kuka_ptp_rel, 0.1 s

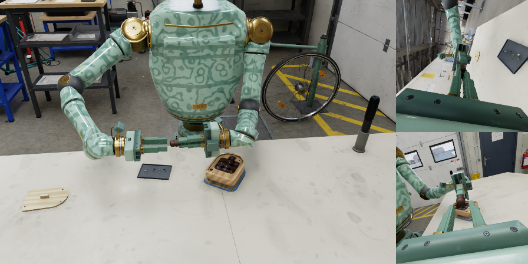R joints 54 54 -69 86 -36 71 -129, 476 -156 162, 0 100 -4, 100 0 0, 32. L joints 28 -6 -17 86 108 -88 42, 473 -95 164, 0 -100 -5, 1 5 -100, 7. Torso joints 291. Camera 1355 -145 756, -84 10 -53, 11 99 0

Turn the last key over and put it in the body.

R: PTP_REL {A1 1.73, A2 1.76, A3 -0.92, A4 -0.87, A5 -3.17, A6 1.67, A7 0.89}
L: PTP_REL {A1 0.76, A2 2.62, A3 -2.00, A4 3.18, A5 -2.82, A6 -0.87, A7 5.31}
L: GRIP(5.6)
